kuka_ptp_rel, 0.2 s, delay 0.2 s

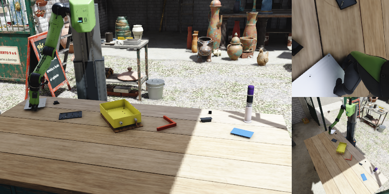R joints 23 17 49 -69 -27, 450 -382 782, -54 -42 -73, 76 12 -64, 22, tips 17 21 106, 17 72 108, 6 43 74, -10 40 66. Torso joints 849. Base. Camera 2491 176 1590, -92 11 -37, 13 99 -3

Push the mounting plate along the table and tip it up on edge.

PTP_REL {A1 -0.26, A2 0.04, A3 0.59, A4 -0.33, A5 0.06}
GRIP(20.8)
